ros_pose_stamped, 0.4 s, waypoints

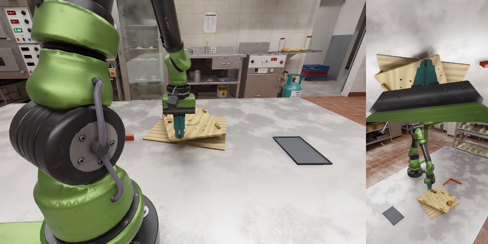R 308 -123 50, 0 0 -100, -2 100 0, 5. Camera -174 -122 314, 90 -2 -43, -3 -100 -1
pose: {position: {x: 0.3084, y: -0.1231, z: 0.0501}, orientation: {x: -0.008, y: 1.000, z: 0.002, w: 0.001}}
gripper: {position: 0.0047}

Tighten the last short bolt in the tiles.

pose: {position: {x: 0.3086, y: -0.1209, z: 0.0496}, orientation: {x: 0.100, y: 0.995, z: 0.001, w: 0.000}}
gripper: {position: 0.0055}
